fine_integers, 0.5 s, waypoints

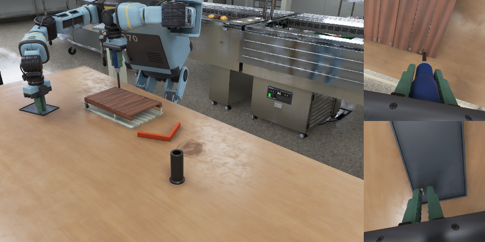R 638 -189 20, 0 0 -100, -100 0 0, 12. L 364 36 180, 0 1 -100, -21 -98 -1, 34. Base. Camera 1590 935 619, -81 -38 -44, -42 91 0
63820,-18873,2030,22168,-22248,-47,1193,36374,3557,18020,-31139,3378,-13,3399,0,0,0

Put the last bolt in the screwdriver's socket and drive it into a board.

63001,-18782,1942,22157,-22257,-48,1193,36376,3558,17426,-31157,3396,11,2013,8,15,-1
